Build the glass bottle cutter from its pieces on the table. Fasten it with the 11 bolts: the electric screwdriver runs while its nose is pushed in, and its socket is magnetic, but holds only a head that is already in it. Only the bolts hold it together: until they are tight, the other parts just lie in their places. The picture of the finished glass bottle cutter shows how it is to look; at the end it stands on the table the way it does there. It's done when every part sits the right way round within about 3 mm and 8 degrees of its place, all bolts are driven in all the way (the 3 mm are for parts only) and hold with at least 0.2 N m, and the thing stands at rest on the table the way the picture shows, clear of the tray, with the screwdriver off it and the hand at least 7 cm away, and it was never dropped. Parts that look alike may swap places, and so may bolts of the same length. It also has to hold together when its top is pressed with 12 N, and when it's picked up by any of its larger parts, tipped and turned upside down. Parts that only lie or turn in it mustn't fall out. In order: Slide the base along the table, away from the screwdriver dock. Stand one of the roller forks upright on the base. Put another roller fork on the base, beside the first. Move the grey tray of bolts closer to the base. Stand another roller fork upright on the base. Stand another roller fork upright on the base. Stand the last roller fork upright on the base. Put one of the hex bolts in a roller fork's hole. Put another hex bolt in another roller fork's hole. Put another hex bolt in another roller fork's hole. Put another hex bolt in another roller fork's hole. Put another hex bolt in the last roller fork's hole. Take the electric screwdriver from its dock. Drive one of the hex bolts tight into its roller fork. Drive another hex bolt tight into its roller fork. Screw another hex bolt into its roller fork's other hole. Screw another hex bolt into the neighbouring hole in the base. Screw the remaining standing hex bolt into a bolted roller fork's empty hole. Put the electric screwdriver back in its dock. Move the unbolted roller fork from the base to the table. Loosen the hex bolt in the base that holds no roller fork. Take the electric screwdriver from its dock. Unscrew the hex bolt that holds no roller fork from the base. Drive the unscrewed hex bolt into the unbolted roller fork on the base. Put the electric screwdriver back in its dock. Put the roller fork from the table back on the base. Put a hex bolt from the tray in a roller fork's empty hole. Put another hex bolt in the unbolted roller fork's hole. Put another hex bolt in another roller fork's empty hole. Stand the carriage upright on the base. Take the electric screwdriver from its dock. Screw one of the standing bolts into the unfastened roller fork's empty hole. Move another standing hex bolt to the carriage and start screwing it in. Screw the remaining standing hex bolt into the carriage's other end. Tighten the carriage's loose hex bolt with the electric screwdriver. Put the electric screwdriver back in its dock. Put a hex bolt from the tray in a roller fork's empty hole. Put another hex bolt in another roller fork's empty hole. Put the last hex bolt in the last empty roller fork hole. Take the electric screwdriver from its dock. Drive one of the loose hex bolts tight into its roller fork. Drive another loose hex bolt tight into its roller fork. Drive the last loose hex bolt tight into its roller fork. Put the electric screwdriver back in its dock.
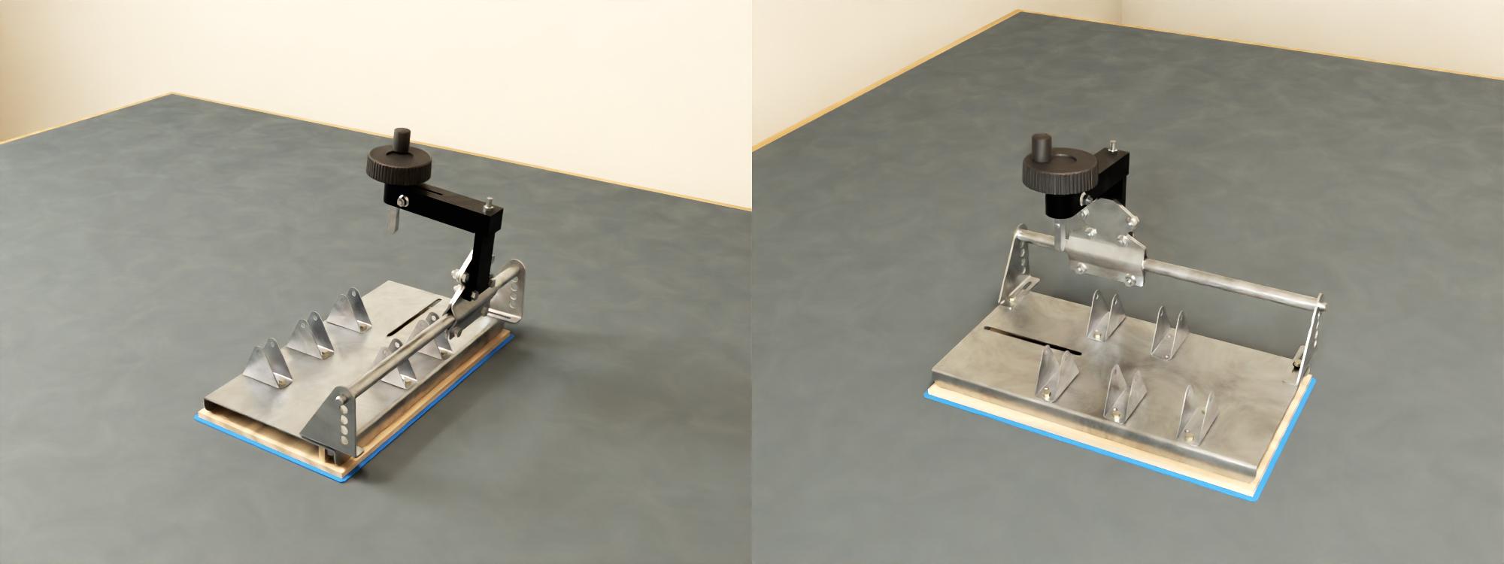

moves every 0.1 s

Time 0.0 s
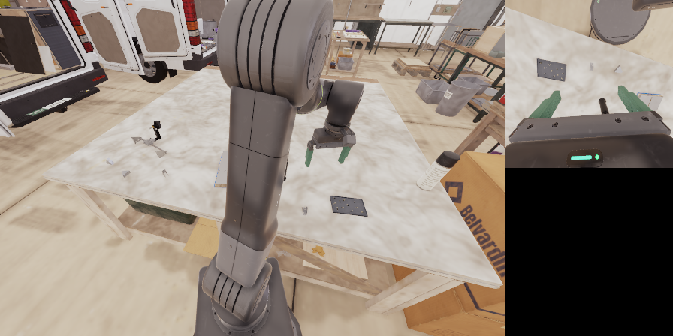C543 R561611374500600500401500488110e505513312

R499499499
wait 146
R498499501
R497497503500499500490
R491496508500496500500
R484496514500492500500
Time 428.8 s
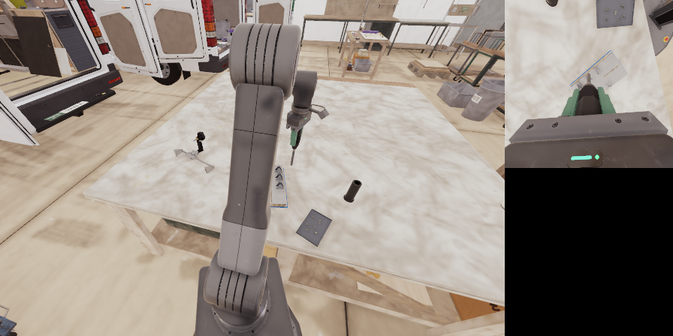C543 R541618412501600500441500420033e504523335

R460517509501482501500
R461520509500482500500
R462523509500482500500
R463524510500482500500
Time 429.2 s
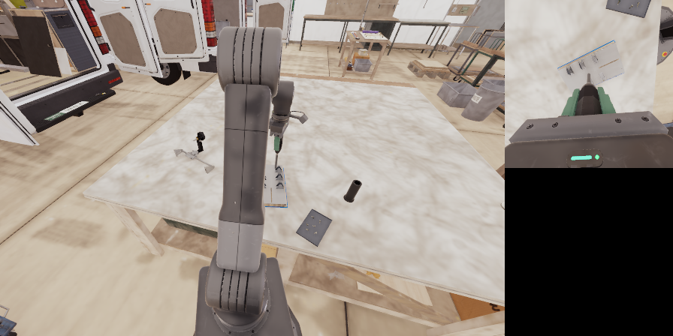C543 R527626416501600500461500408033e499525339

R464524509500482500500
R463524509500482500500
R467523508501484501500
R474521506501487501500
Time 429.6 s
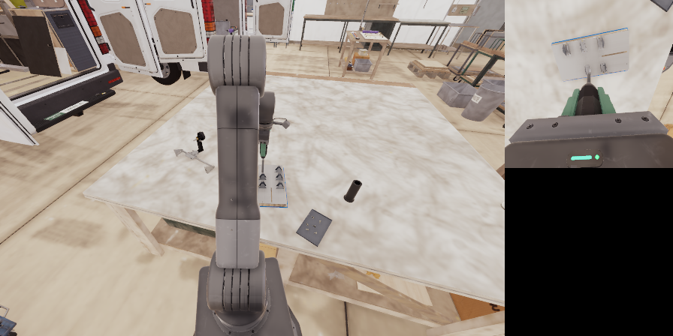C543 R512636422501600500484500401033e492527346

R484515503500491500500
R492509501500495500500
R497504500
hold
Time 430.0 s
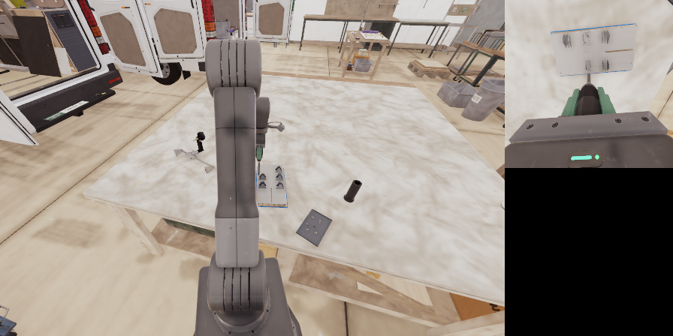C543 R507643422500600500495500400033e491530348

hold
hold
hold
hold
hold
hold
R499498499
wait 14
R500499499
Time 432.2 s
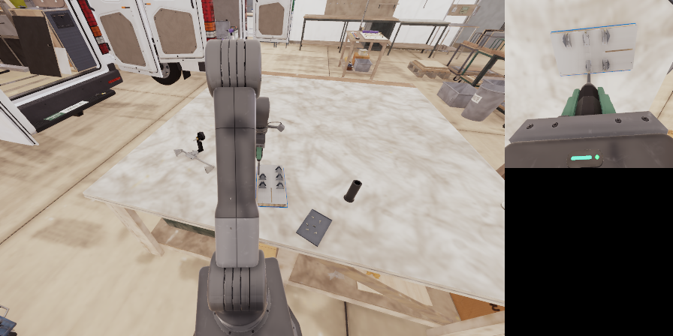C543 R507643422500600500495500400033e491530348

R501501499
R501504498
R502507498
R502509499
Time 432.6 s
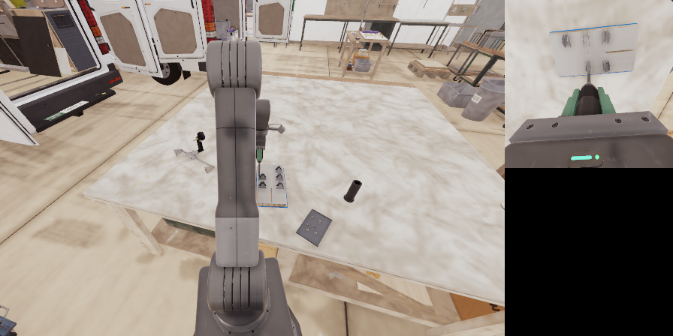C543 R508645422500600500495500400033e491531349

R502507499
R501505499
R501502498
R500501498
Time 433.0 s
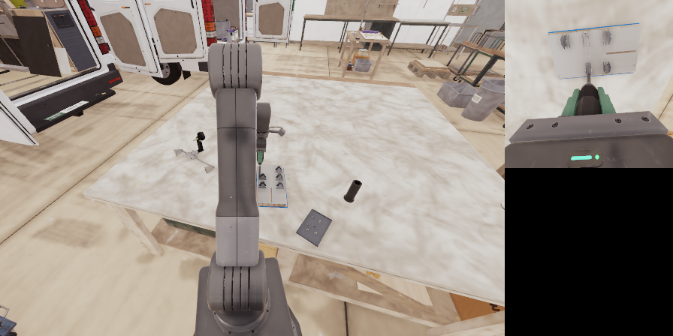C543 R508648421500600500495500400033e491532350

hold
R499499499
R498499499
R496500499500500498500
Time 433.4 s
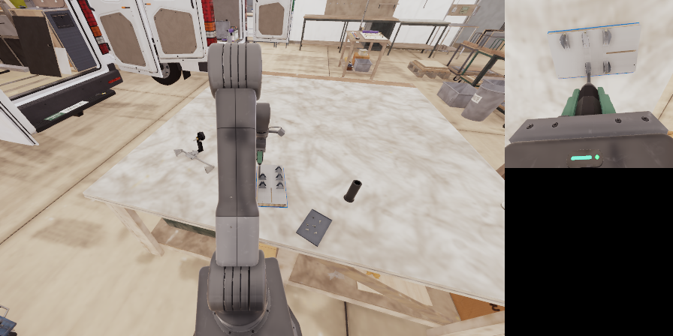C543 R508648421500600500495500400033e491532350

R489500498501500491500
R482501497501500486500
R480502497501500483500
R481503498502500483500
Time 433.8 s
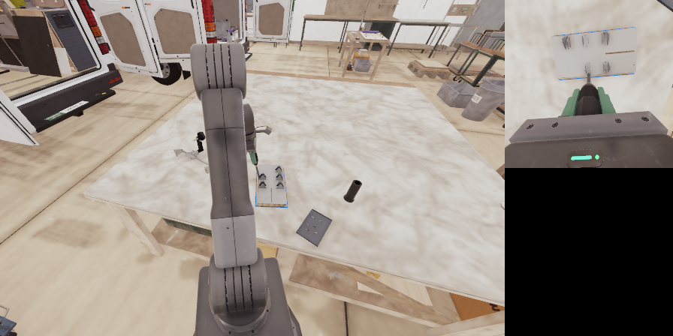C543 R501647422522597501493503400033e482530352

R482505497502499484500
R485505497501499487500
R492503497500500493500
hold
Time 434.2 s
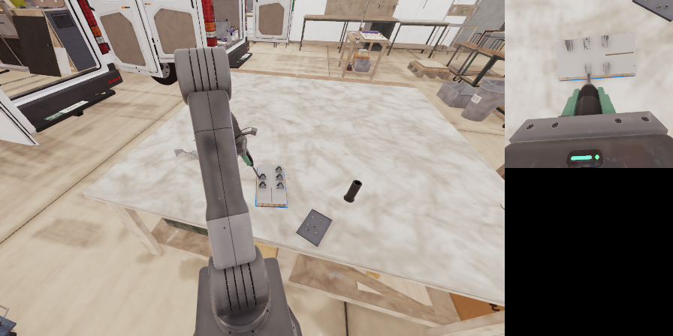C543 R496649422539592503495505400033e474533353

R501499499
R501500500500500501500
hold
hold
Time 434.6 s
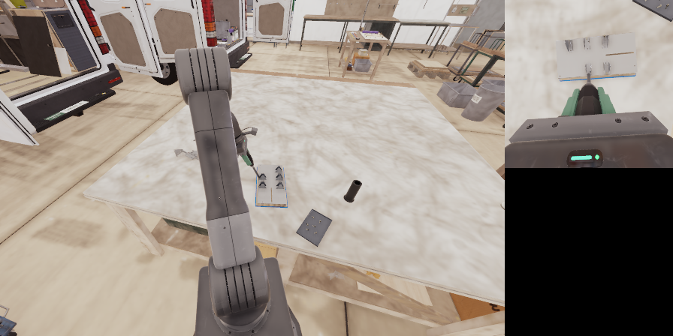C543 R496649422538592503495505400033e474533353

R500500498
R503499498500500503500
R510497498499500509500
R518495500498501515500
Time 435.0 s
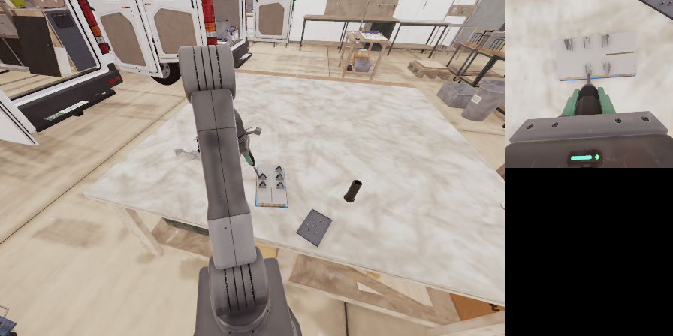C543 R498648422533594503495505400033e477531352

R521495501498501518500
R521496501498500518500
R520496501498500517500
R517498501499500514500
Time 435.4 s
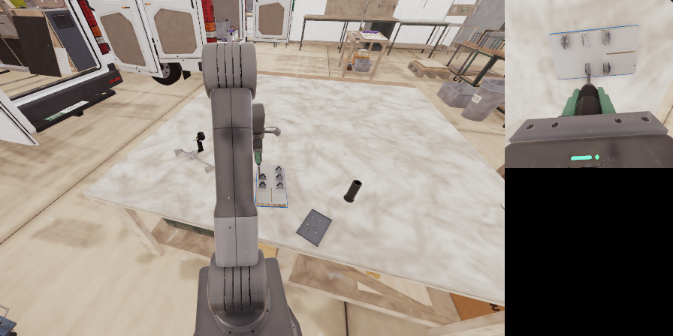C543 R507648421504600500495501400033e489531350

R509499501499500507500
hold
R500499500500500499500
R500499499
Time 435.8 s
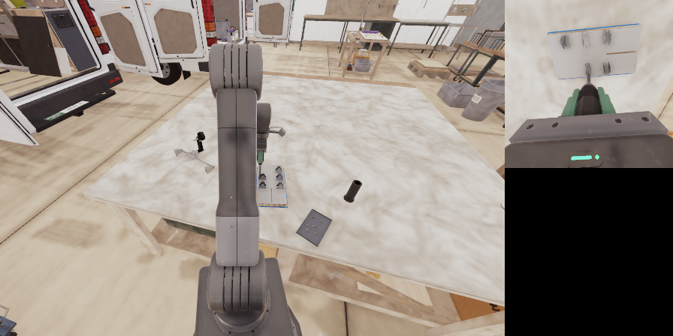C543 R509647423500600500493500400033e491531353

hold
hold
hold
hold
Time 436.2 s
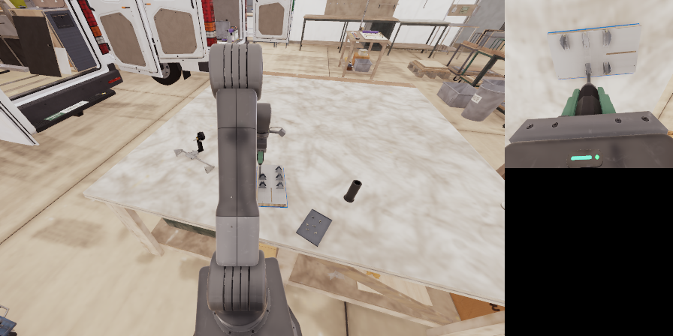C543 R509648422500600500495500400033e492532351

hold
hold
hold
hold
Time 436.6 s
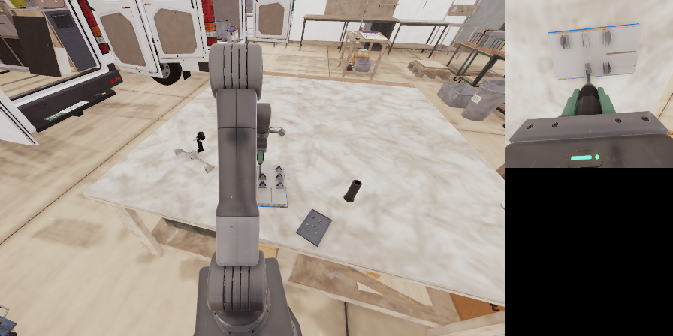C543 R509648422500600500495500400033e492532351

hold
hold
hold
hold
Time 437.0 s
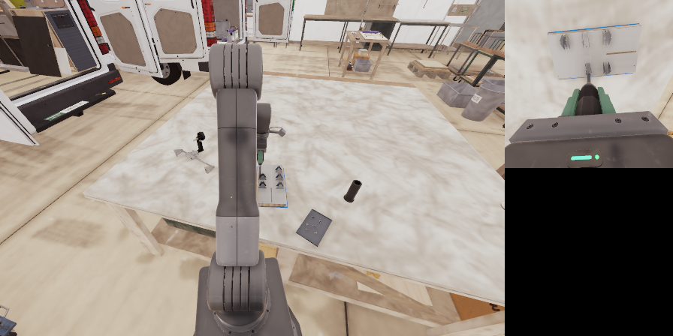C543 R509648422500600500495500400033e492532351

hold
hold
hold
hold
hold
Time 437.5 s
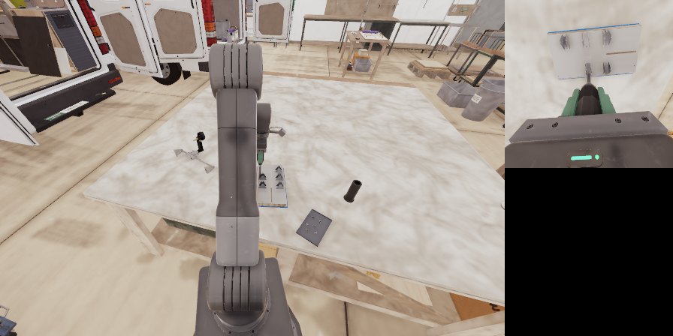C543 R509648422500600500495500400033e492532351

R500500498
hold
R501499498
R501499499
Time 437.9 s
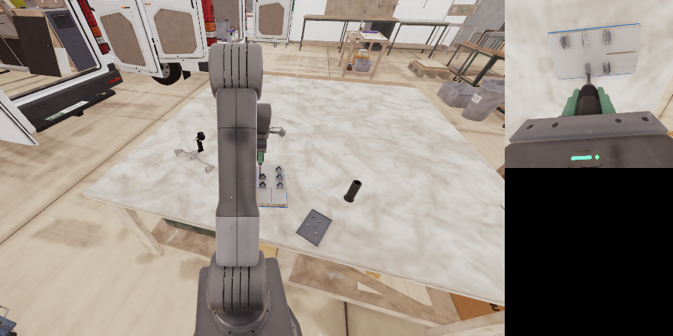C543 R509648421500600500495500400033e492532351

R501499500
R501499501
R500499501
R499499501
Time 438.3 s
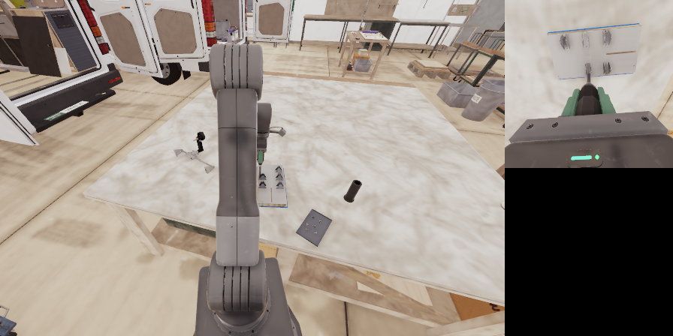C543 R509648422500600499495499400033e492532351

R499499500
R499499499
R500500498
R501502499
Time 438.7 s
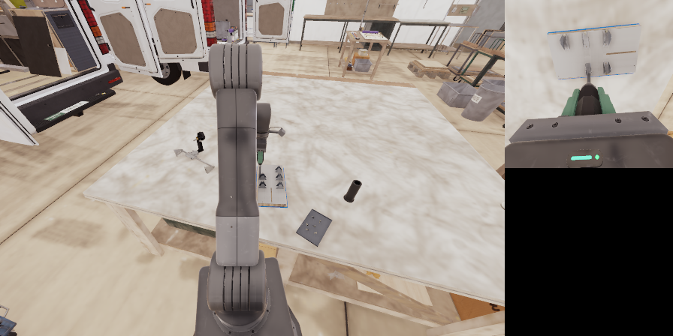C543 R509648422500600500495500400033e492532351

R501503499
R501504499
hold
hold
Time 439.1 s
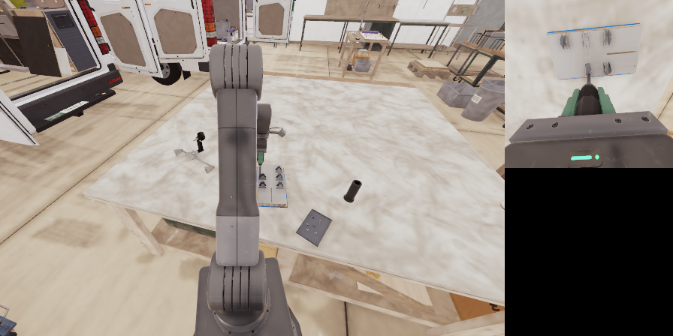C543 R509649422500600500495500400033e492532352

hold
hold
hold
hold
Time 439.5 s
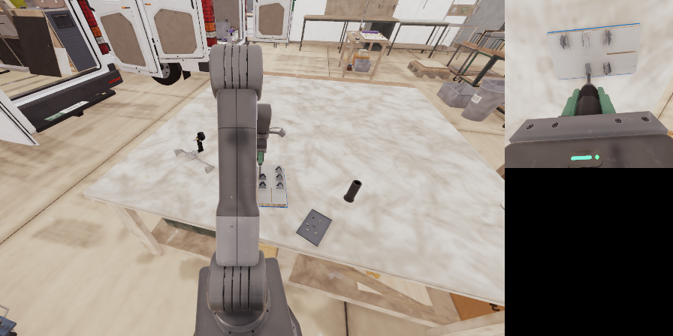C543 R509649422500600500495500400033e492532352

hold
hold
R501499499
R501498499
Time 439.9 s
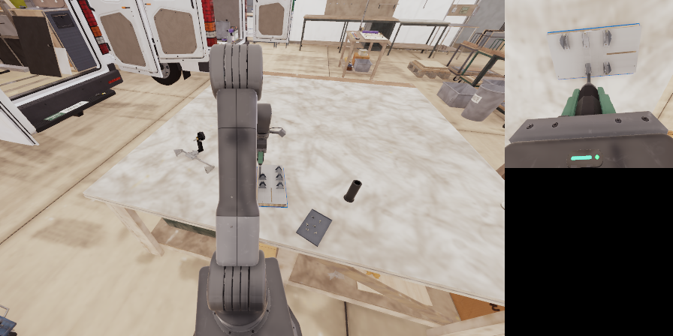C543 R509649422500600499495499400033e492532351

hold
hold
hold
hold
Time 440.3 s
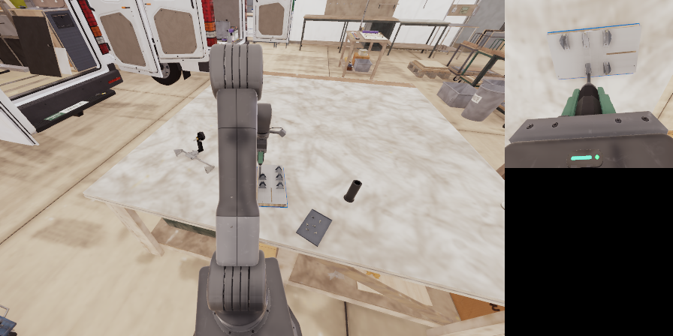C543 R509649422499600500495500400033e492532351

hold
hold
hold
hold
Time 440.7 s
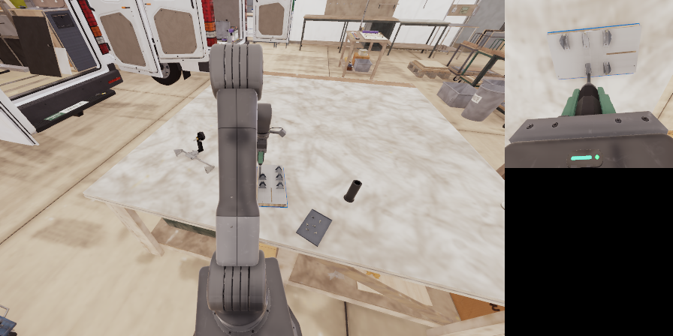C543 R509649422499600500495500400033e492532351

hold
hold
hold
hold
hold
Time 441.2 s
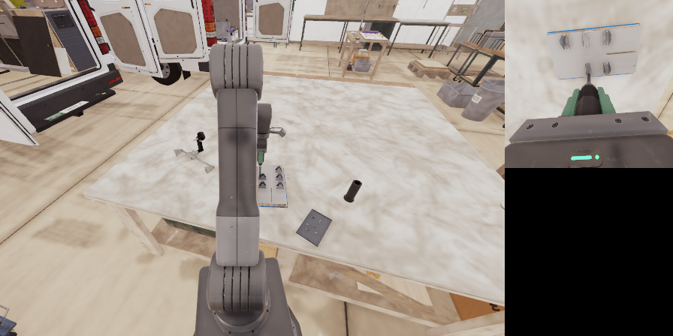C543 R509649422499600500495500400033e492532351

R500500499
R500502499
R500503499
R500504500
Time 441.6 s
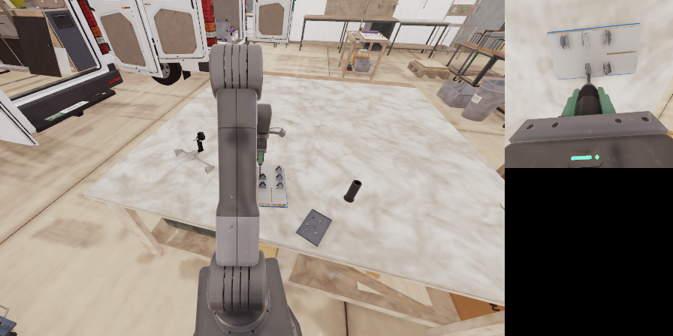C543 R509649422500600500495500400033e492532351

hold
R500503499
hold
hold
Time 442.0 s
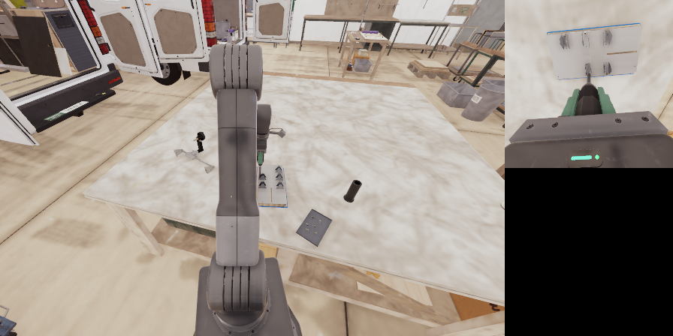C543 R509649422500600500495500400033e492533352

R501502499
hold
hold
R500502499
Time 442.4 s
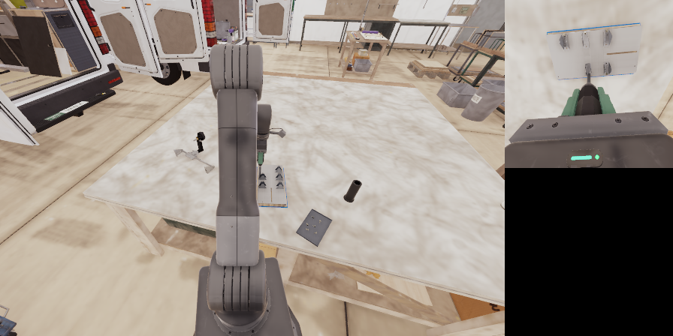C543 R509649422499600500495500400033e492533352

hold
hold
hold
hold
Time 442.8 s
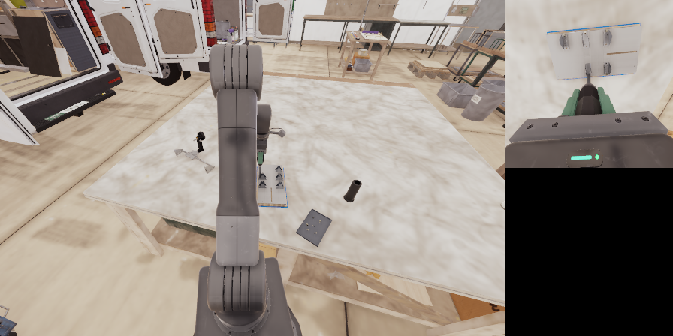C543 R509649422500600500495500400033e492533352

R500503499
hold
hold
hold
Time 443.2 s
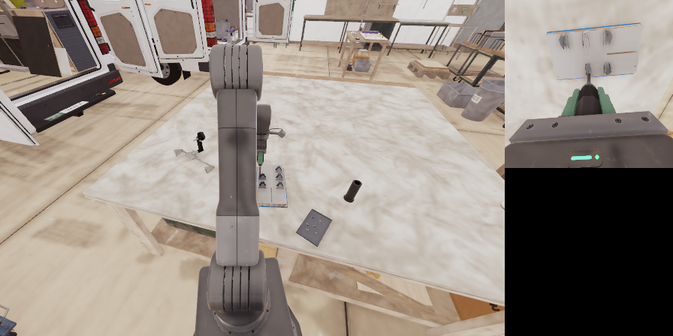C543 R509650422500600500495500400033e492533352

hold
hold
R500503499
hold
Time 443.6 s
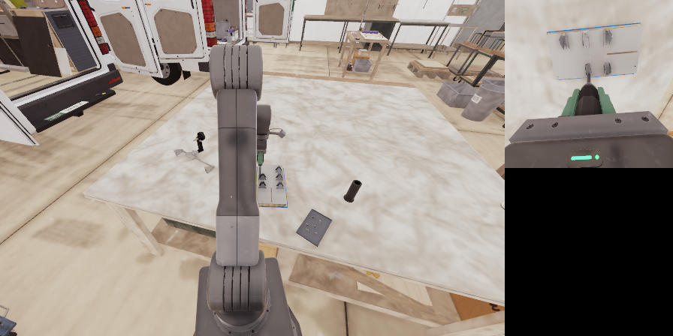C543 R509650422500600500495500400033e492533352

hold
R501503500
hold
hold
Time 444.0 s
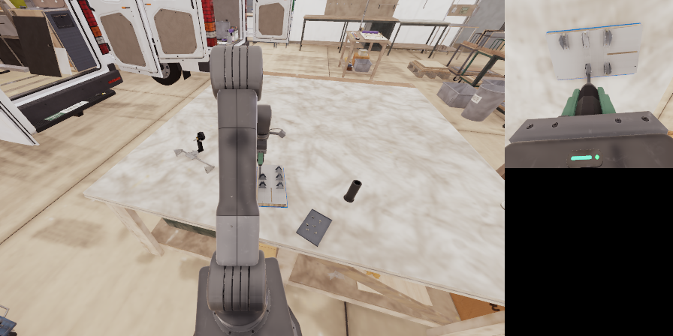C543 R509650422500600499495499400033e492533352

R500502499
hold
R500500499
R500499500
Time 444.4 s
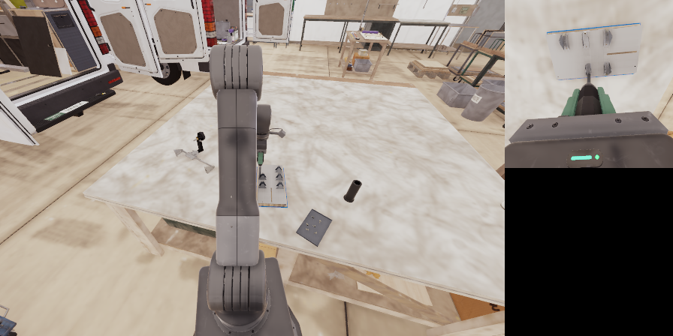C543 R509650422500600500495500400033e492533352

R500499500
hold
hold
hold
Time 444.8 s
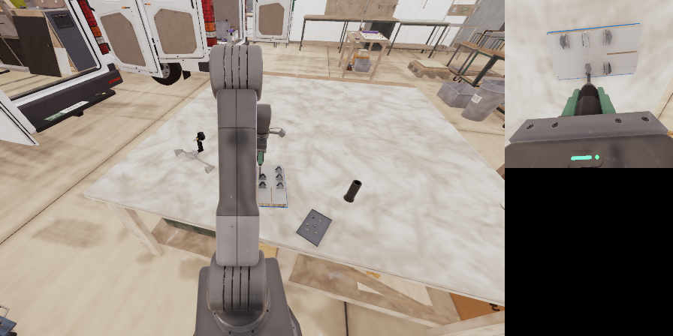C543 R509649422500600499495499400033e492533352

hold
hold
hold
hold
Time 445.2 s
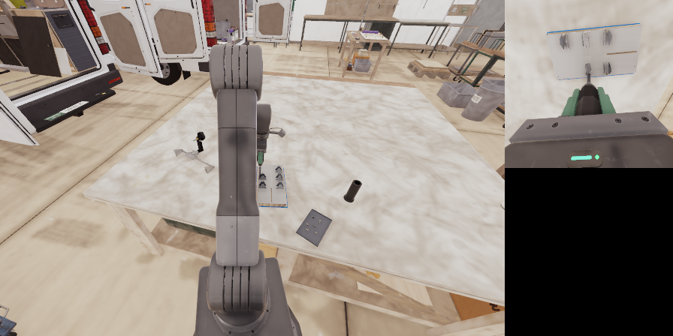C543 R509649422500600499495499400033e492533352

hold
hold
hold
hold
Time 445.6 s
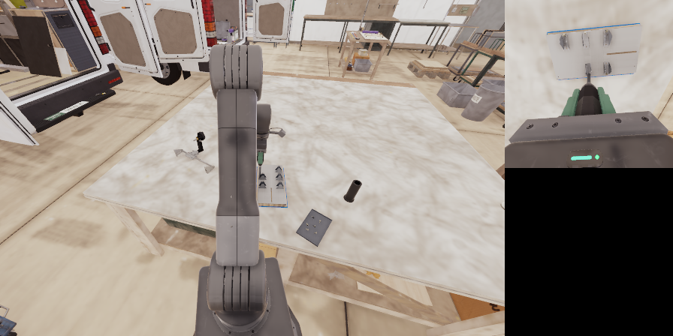C543 R509649422500600499495499400033e492533352

hold
hold
hold
hold
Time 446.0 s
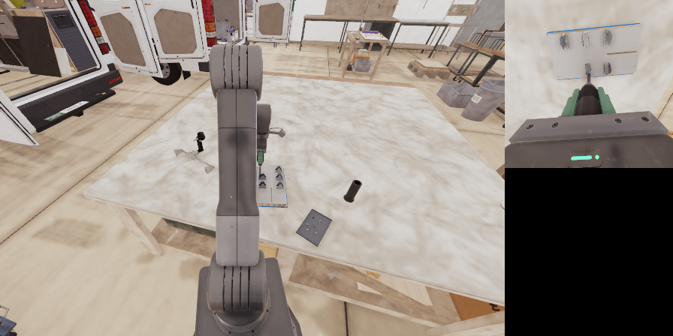C543 R509649422500600499495499400033e492533352

hold
hold
hold
hold
